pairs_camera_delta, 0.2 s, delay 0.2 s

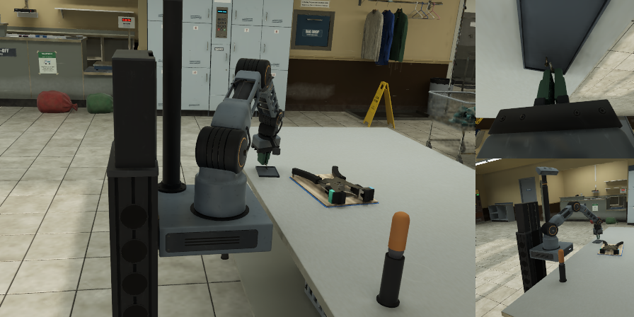R 97 5 1824, -13 86 49, -87 14 -47, 5. Base. Camera 567, 5 -96 -29

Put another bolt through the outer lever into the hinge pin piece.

position x=+27 y=-4 z=-41 rotation rx=-7.1 ry=-19.8 rz=-18.3 grip=-5
